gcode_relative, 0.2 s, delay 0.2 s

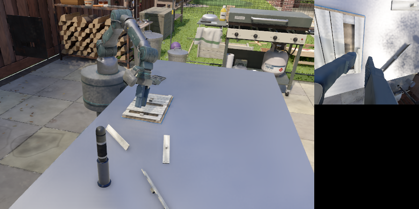R 472 -597 82, -6 -35 -94, -18 -92 35, 28. Base. Camera 833 -1678 668, -21 86 -45, 97 26 4

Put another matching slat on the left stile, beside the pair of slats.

G91 G1 X-11.7 Y-2.5 Z-0.4 A4.1 B-1.6 C-6.0 S28.3
